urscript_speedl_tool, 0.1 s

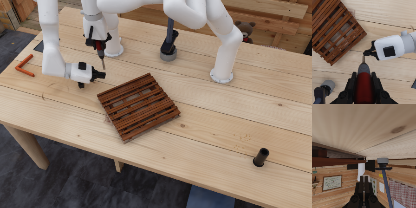R -297 1037 1018, 92 37 15, -17 0 99, 2. L -271 840 1022, -1 100 -2, -98 -1 18, 32. Camera 1122, -1 78 62, 100 1 0

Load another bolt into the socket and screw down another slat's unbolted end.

speedl(in_tool([0.000, 0.000, 0.000, 0.00, 0.00, 0.00]), a=5) # right
rq_move(255) # right
speedl(in_tool([0.009, 0.008, 0.063, 0.00, 0.00, 0.00]), a=5) # left
rq_move(255) # left
